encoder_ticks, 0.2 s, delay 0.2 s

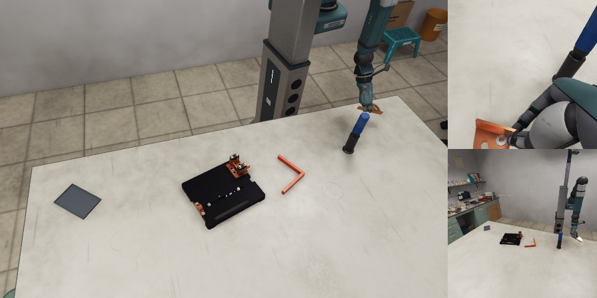R joints 93 52 126 -28 51, 74 -451 79, 46 -9 -88, -65 -71 -27, 0, tips 16 40 124, 17 54 126, 6 45 63. Torso joints 736. Base. Camera -943 -1156 1047, 26 59 -76, 92 -40 0
3102,2635,3483,1735,2623,0,16,40,124,17,54,126,6,45,63,736,0,0,2048

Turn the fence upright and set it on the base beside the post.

3102,2635,3483,1735,2623,0,18,51,120,19,42,121,6,45,63,736,-111,0,2047
